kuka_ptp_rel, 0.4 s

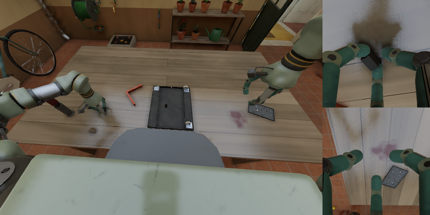R joints 114 69 -100 122 -116 117 -138, 382 -345 1021, 0 0 -100, 88 -48 0, 46, tips 0 -31 147, 26 16 147, -27 16 147. L joints 60 68 -79 103 -132 91 116, 423 408 776, 0 0 -100, -28 96 0, 24, tips 0 18 145, 19 -9 146, -19 -9 146. Torso joints 341. Base. Camera 94 5 1361, 53 4 -85, 7 -100 0

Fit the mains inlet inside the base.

L: PTP_REL {A1 2.55, A2 1.08, A3 0.45, A4 1.82, A5 0.33, A6 3.39, A7 -1.07}
L: GRIP(9.5)
